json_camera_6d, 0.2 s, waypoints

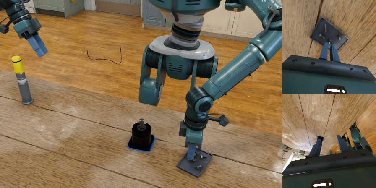R -364 -155 994, 45 83 32, -8 -32 94, 50. L 162 191 875, -1 83 55, -20 54 -82, 10. Base. Camera 676, 1 -84 -55
{"right": {"position": [-0.364, -0.155, 0.994], "rotation": [-0.890, 0.449, 0.074, -0.083, -0.320, 0.944], "gripper": 0.050}, "left": {"position": [0.162, 0.191, 0.875], "rotation": [0.980, 0.118, -0.161, -0.200, 0.540, -0.818], "gripper": 0.010}, "base": [0.000, 0.000, 0.000]}

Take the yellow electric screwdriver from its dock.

{"right": {"position": [-0.405, -0.160, 1.007], "rotation": [-0.948, 0.317, 0.018, -0.116, -0.399, 0.910], "gripper": 0.050}, "left": {"position": [0.161, 0.193, 0.877], "rotation": [0.980, 0.118, -0.162, -0.200, 0.538, -0.819], "gripper": 0.010}, "base": [0.000, 0.000, 0.000]}
